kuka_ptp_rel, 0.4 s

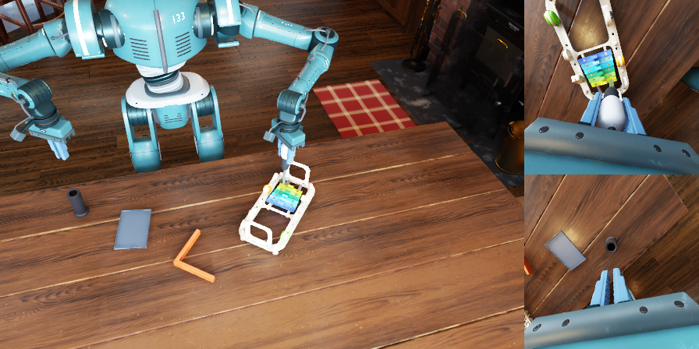R joints 34 78 -32 129 84 -98 79, 330 -331 243, 0 0 -100, -56 -83 0, 8. L joints 67 65 -77 107 79 -86 -30, 425 317 176, 0 0 -100, -95 -31 0, 34. Torso joints 449. Base. Camera 1309 -23 1074, -66 20 -72, 26 96 2

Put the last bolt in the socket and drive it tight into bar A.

R: GRIP(9.1)
L: PTP_REL {A1 -0.26, A2 0.40, A3 -0.02, A4 0.43, A5 -0.09, A6 0.22, A7 0.07}
L: GRIP(0.0)
